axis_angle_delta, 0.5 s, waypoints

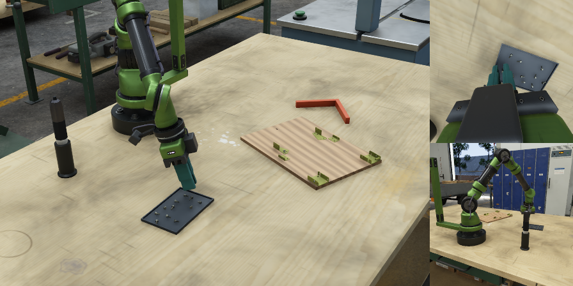R 358 -224 804, 22 14 -97, 54 -84 0, 11. Camera 1064 -1059 1503, -53 70 -48, 80 59 -2

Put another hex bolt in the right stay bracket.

position: -0.9 -0.5 -2.2; rotation: 0.54 -0.84 -0.02 30.7
